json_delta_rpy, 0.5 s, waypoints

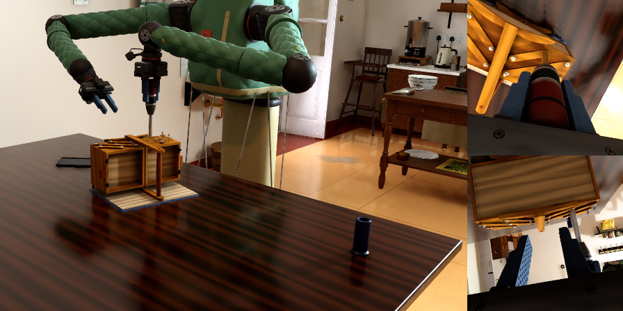R 673 -46 238, 8 83 -56, -99 10 0, 33. L 632 116 297, 0 -1 -100, -100 0 0, 35. Camera 1955 1449 631, -78 -57 -27, -60 80 5

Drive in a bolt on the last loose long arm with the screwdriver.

{"right": {"position": {"x": 0.1, "y": 0.1, "z": -0.1}, "rotation": {"roll": -0.1, "pitch": 0.0, "yaw": 0.0}}, "left": {"position": {"x": -0.1, "y": 0.2, "z": -2.7}, "rotation": {"roll": 0.1, "pitch": 0.2, "yaw": -0.1}, "grip": 0.23}}
